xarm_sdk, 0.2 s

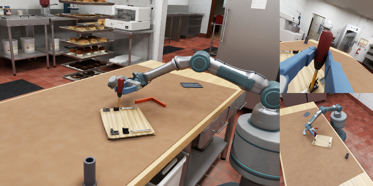R 706 451 140, -11 99 5, 99 11 8, 30. Base. Camera -102 1410 609, 53 -77 -36, -81 -59 7
arm.set_servo_cartesian([706.3, 450.8, 140.3, 60.2, -84.6, -143.7])
arm.set_gripper_position(287)
base.move(0.0, 0.0, 0.0)

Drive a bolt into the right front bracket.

arm.set_servo_cartesian([713.3, 441.2, 141.6, 11.8, -81.6, -95.1])
arm.set_gripper_position(3)
